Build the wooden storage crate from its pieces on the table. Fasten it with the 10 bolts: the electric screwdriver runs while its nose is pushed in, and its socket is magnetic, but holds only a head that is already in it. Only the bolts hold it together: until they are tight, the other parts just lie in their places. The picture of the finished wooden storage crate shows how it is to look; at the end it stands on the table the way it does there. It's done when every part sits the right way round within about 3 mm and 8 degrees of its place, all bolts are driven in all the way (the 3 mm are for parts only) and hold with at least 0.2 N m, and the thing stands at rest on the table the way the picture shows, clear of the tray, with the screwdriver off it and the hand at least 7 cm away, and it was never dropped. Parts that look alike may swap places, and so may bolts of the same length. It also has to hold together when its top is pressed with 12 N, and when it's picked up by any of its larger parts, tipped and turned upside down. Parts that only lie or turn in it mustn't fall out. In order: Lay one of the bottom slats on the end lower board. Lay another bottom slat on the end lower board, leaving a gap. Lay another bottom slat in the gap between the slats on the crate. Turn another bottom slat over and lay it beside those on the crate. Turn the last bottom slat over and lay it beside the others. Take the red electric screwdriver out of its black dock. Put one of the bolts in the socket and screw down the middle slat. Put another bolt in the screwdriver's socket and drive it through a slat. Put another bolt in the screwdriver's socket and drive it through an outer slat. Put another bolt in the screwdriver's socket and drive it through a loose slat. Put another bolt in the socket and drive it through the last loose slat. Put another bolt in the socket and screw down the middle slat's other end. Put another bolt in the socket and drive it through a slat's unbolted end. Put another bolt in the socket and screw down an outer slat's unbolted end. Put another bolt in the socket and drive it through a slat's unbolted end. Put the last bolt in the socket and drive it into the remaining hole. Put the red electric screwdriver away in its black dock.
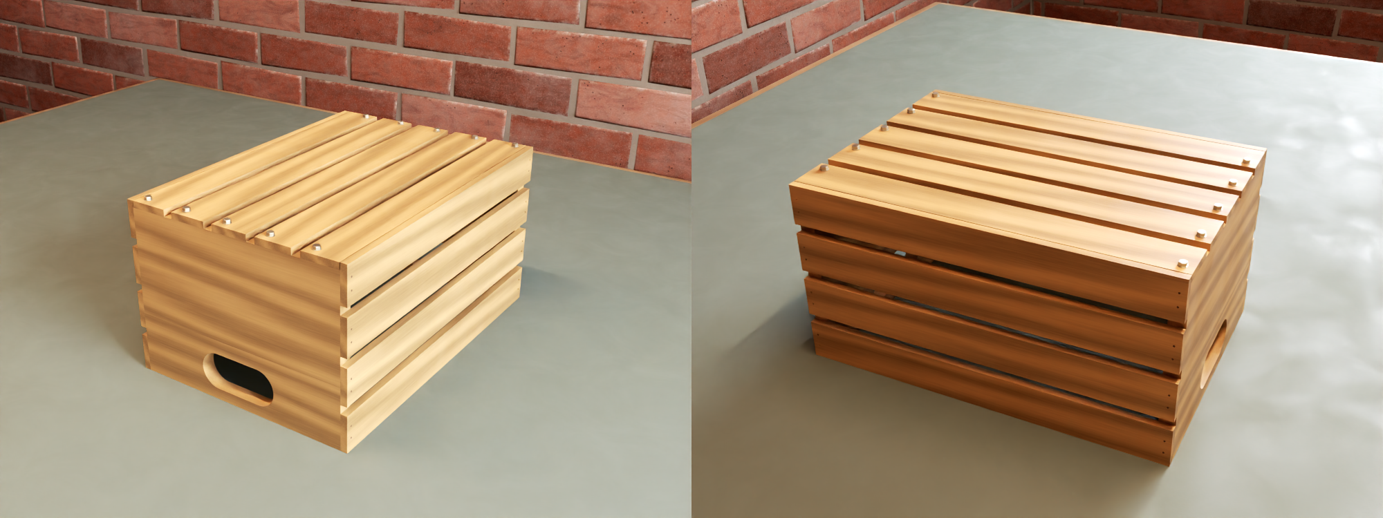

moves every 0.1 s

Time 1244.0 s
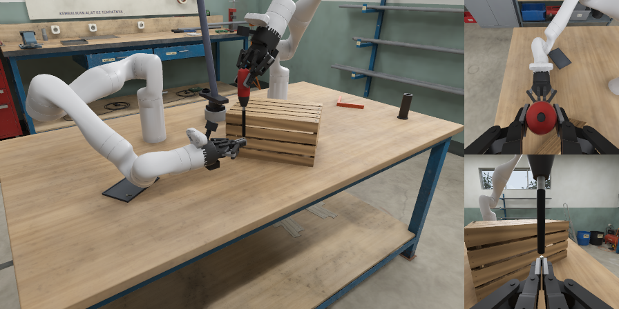C526 R504607491583499556556500417002e376564466 L505559492452581467444501583037e578483589

L500502500
L501503500
L501503500
L501502500
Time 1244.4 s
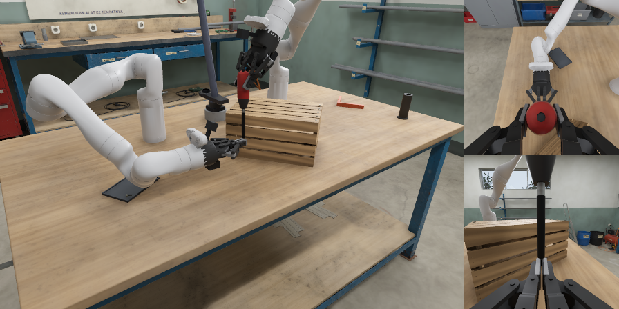C526 R504607491583499556556500417002e376564466 L505561492452581467444501583037e578484588

R500499500 L500502500
L500503500
L500503500
R500498500500500499490
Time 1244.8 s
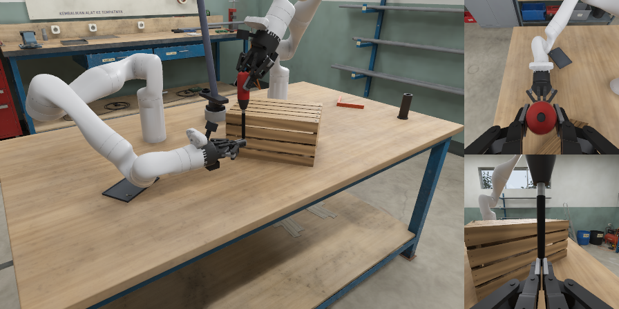C526 R504607491583499556556500417002e376563466 L505561492452581467444501583037e578484588

hold
hold
hold
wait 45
L501504500
